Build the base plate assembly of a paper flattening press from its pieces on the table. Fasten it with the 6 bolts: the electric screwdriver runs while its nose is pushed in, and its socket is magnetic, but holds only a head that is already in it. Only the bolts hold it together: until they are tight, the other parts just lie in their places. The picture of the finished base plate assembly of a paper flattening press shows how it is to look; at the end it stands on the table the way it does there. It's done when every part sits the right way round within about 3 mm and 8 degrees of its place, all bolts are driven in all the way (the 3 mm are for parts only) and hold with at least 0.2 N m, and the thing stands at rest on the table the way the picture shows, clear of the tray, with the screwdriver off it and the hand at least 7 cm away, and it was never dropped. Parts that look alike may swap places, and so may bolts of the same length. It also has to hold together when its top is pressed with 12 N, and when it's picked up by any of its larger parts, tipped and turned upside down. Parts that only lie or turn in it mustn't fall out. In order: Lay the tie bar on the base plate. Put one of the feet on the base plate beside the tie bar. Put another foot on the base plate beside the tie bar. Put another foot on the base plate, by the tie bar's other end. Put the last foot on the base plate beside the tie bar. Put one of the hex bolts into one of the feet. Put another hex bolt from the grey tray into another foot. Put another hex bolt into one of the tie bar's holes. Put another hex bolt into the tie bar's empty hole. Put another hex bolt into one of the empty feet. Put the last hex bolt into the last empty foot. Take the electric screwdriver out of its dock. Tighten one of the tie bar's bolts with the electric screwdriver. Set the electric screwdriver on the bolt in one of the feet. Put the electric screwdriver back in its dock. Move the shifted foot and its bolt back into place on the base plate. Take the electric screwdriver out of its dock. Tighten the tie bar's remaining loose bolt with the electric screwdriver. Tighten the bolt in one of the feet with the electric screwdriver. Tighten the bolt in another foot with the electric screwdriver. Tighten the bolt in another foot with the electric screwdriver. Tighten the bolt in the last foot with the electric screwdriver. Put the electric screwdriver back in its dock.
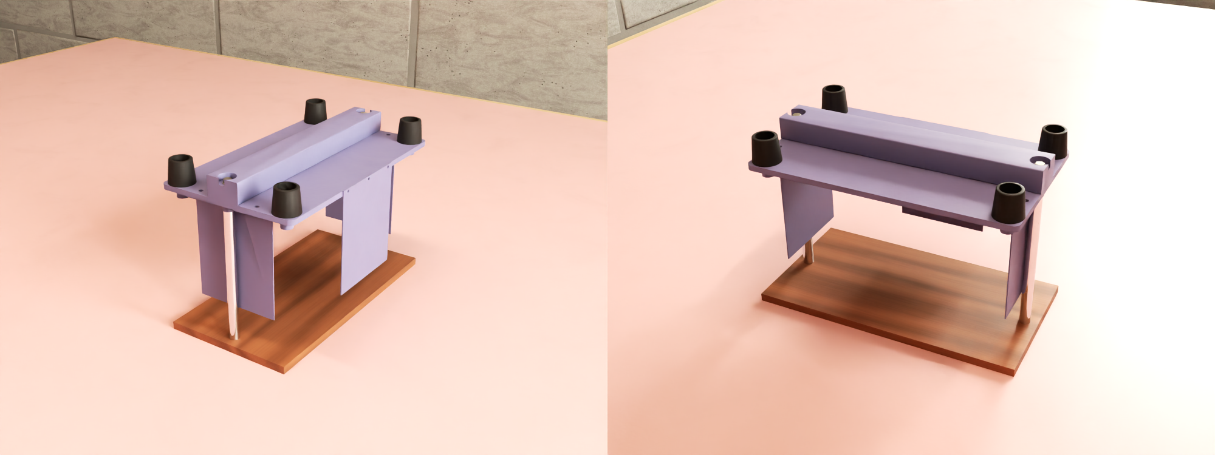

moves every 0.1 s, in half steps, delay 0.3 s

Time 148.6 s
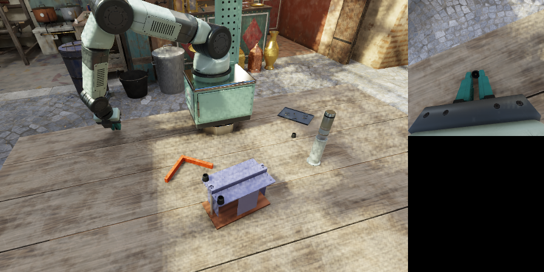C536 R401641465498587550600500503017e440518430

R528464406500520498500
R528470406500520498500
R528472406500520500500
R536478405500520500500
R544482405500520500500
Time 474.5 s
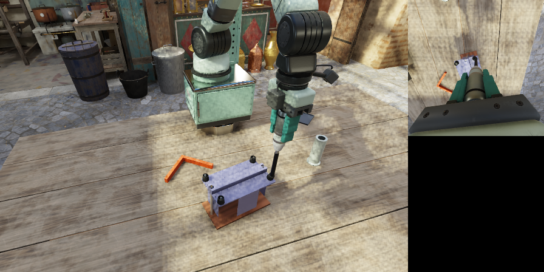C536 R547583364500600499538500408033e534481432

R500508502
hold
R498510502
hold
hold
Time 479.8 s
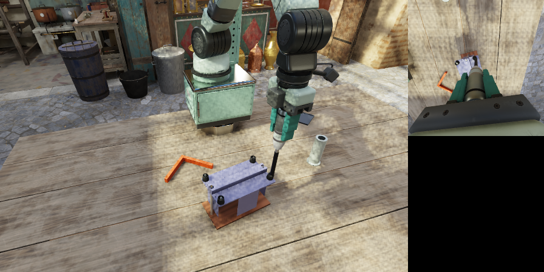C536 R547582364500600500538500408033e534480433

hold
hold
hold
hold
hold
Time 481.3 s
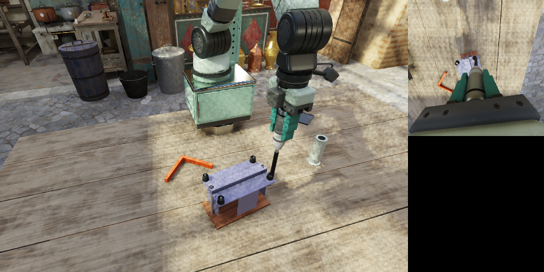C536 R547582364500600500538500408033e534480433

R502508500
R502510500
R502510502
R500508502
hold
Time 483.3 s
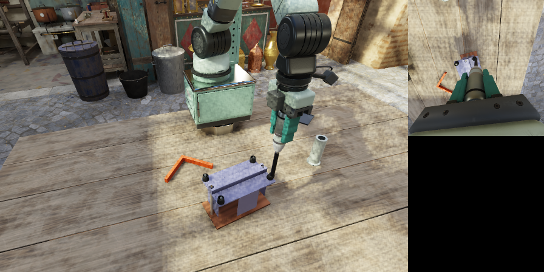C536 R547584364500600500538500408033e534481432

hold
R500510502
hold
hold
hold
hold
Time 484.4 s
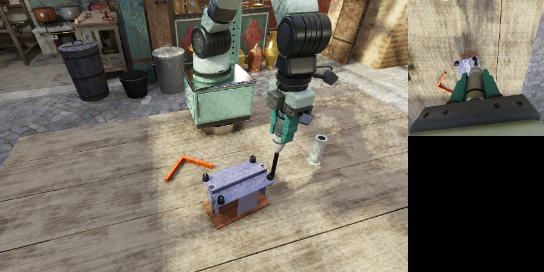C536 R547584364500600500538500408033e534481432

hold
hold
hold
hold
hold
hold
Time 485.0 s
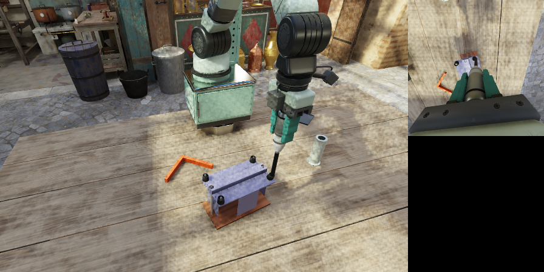C536 R547584364500600500538500408033e534481432

R500506502
R500504502
R500500502
R500498502
R500496502
R500496502
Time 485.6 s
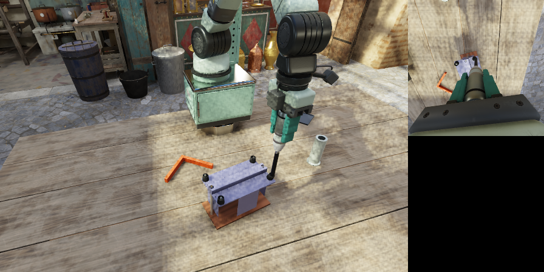C536 R547583364500600499538500408033e534481433

R500494500
hold
hold
hold
hold
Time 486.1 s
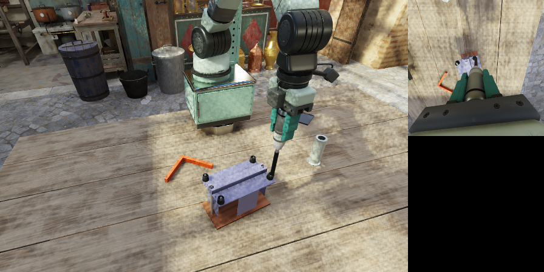C536 R547582365500600500538500408033e534480433

hold
hold
hold
hold
hold
hold
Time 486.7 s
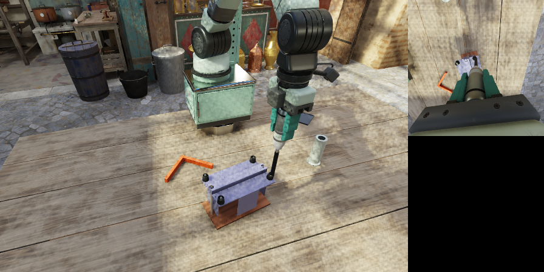C536 R547582365500600500538500408033e534480433

hold
hold
hold
hold
hold
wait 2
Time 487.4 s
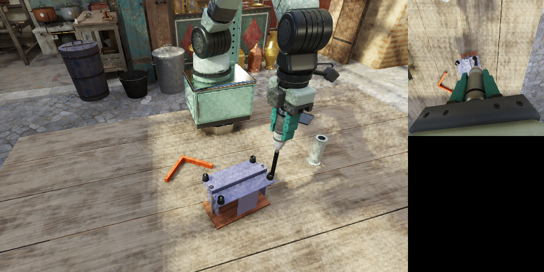C536 R547582365500600500538500408033e534480433

hold
hold
hold
hold
hold
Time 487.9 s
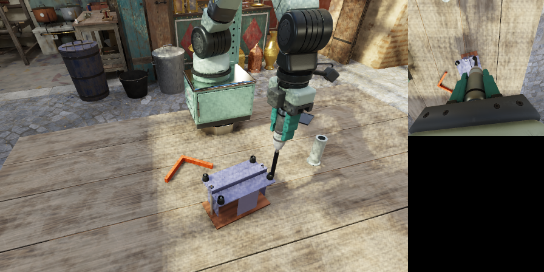C536 R547582365500600500538500408033e534480433

R498502500
R496508497
R496510497
R498510500
hold
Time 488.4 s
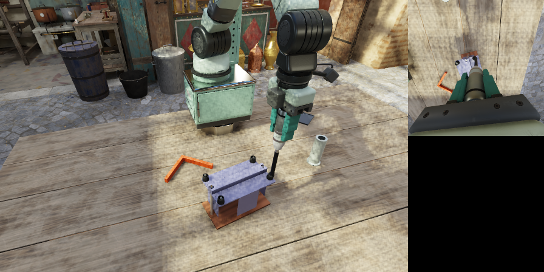C536 R547583364500600500538500408033e534480433

R500508502
hold
R498508500
R498508500
hold
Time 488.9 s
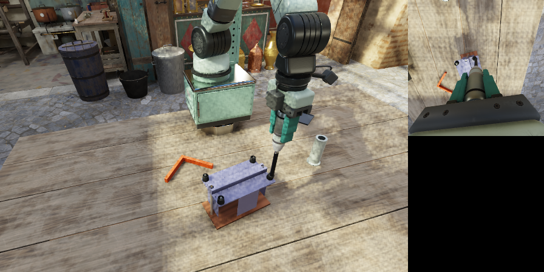C536 R547583364500600500538500408033e534481432

R500510502
hold
hold
R498508500
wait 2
R500510502
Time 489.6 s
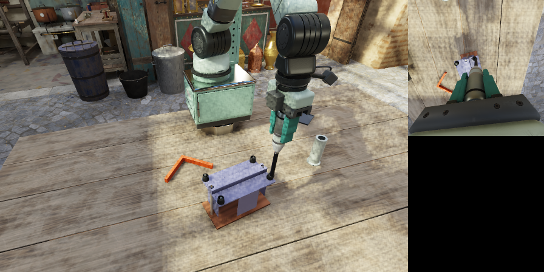C536 R547584364500600500538500408033e534481432

hold
hold
R498508500
hold
hold
R500510502
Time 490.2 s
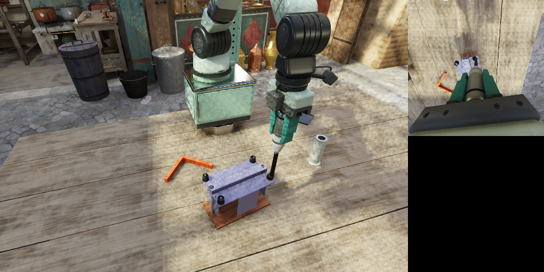C536 R547584364500600500538500408033e534481432

hold
hold
hold
hold
hold
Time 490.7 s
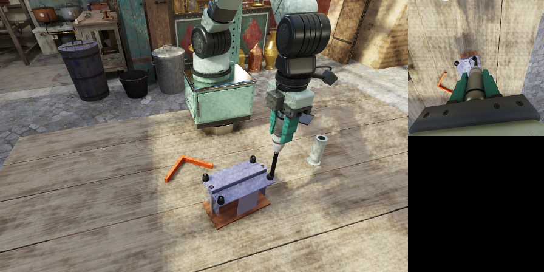C536 R547584364500600500538500408033e534481432

hold
R498508500
hold
hold
R500510502
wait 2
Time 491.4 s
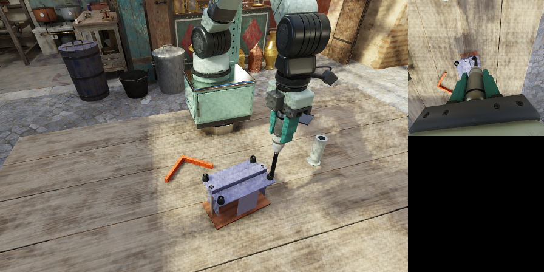C536 R547584364500600500538500408033e534481432

hold
hold
hold
R498506500
R498504500
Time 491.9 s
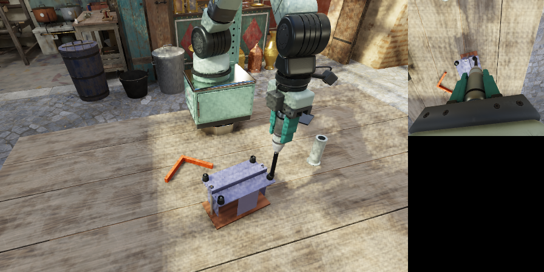C536 R547584364500600500538500408033e534481432

R500500502
R500498502
R500496500
R498494500
R498494500
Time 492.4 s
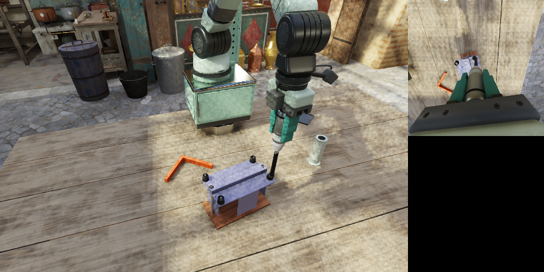C536 R547583364500600500538500408033e534481433

R500494500
hold
hold
hold
hold
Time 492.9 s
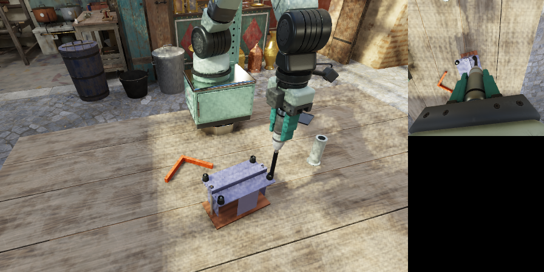C536 R547582364500600500538500408033e534480433

hold
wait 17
R500500500
R502504502
R502508502
R502510502
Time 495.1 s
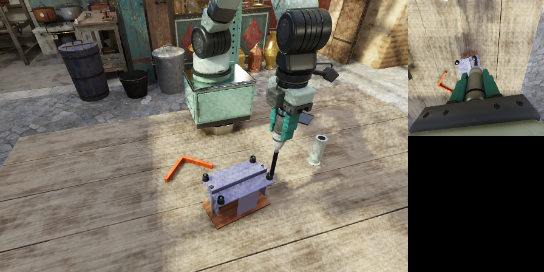C536 R547582364500600500538500408033e534480433

R500512502
hold
hold
R500508502
hold
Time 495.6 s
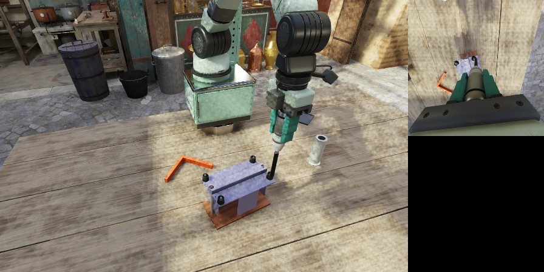C536 R547583364500600499538500408033e534481433

hold
R502508500
R500510500
hold
hold
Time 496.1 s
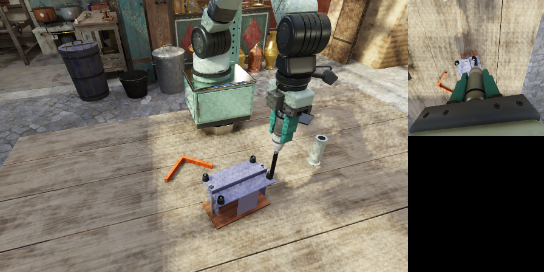C536 R547584365500600500538500408033e534481432

hold
hold
R502510502
hold
hold
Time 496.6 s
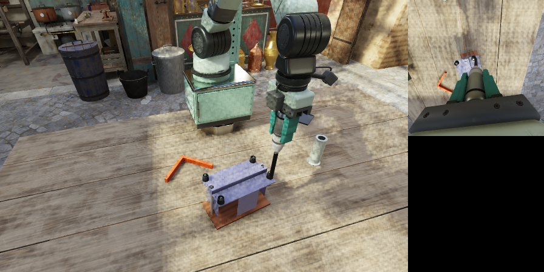C536 R547584364499600500538500408033e534481432

hold
hold
R500508500
hold
hold
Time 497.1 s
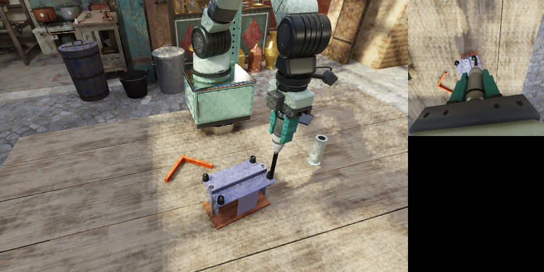C536 R547584365499600500538500408033e534481432

R500510502
hold
R502508500
hold
hold
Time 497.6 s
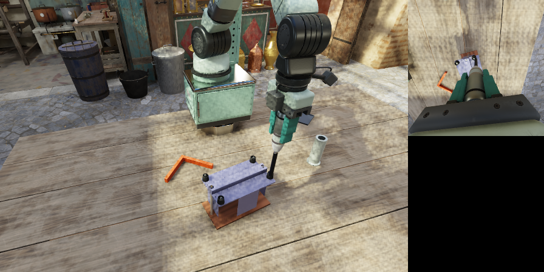C536 R547584365499600500538500408033e534481432

hold
R502510502
hold
hold
hold
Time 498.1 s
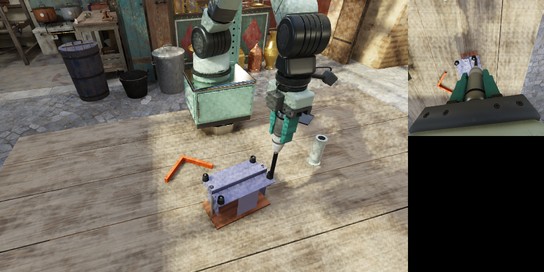C536 R547584364499600500538500408033e534481432

hold
hold
hold
hold
R500508500
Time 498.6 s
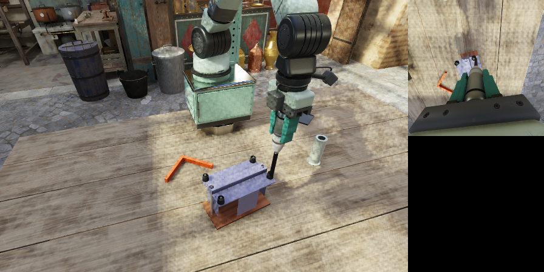C536 R547584365499600500538500408033e535481432

hold
R500504500
R502500502
R502496502
R500496500
